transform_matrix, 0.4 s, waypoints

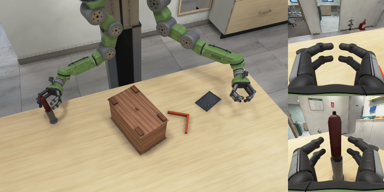R 356 -574 912, 86 -50 2, -50 -86 -5, 61, tips 19 -38 146, 18 39 146, -18 39 146, -18 -39 147. L 752 424 982, 91 -34 -25, -35 -94 0, 12, tips 18 14 130, 18 -13 130, -18 -14 130, -18 14 131. Base. Camera 1341 -361 1988, -61 23 -76, 34 94 0
right matrix: -0.047 -0.502 0.864 0.356 -0.032 -0.863 -0.503 -0.574 0.998 -0.051 0.025 0.912; gripper: 0.061; thumb: 0.019 -0.038 0.146; index: 0.018 0.039 0.146; middle: -0.018 0.039 0.146; ring: -0.018 -0.039 0.147
left matrix: 0.233 -0.352 0.906 0.752 -0.091 -0.936 -0.340 0.424 0.968 -0.004 -0.250 0.982; gripper: 0.012; thumb: 0.018 0.014 0.130; index: 0.018 -0.013 0.130; middle: -0.018 -0.014 0.130; ring: -0.018 0.014 0.131
base: 0.000 0.000 0.000

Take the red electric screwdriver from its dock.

right matrix: -0.048 -0.500 0.865 0.295 -0.031 -0.865 -0.502 -0.539 0.998 -0.051 0.026 0.913; gripper: 0.062; index: 0.018 0.038 0.146; middle: -0.018 0.039 0.147
left index: 0.018 -0.014 0.130; ring: -0.018 0.014 0.130
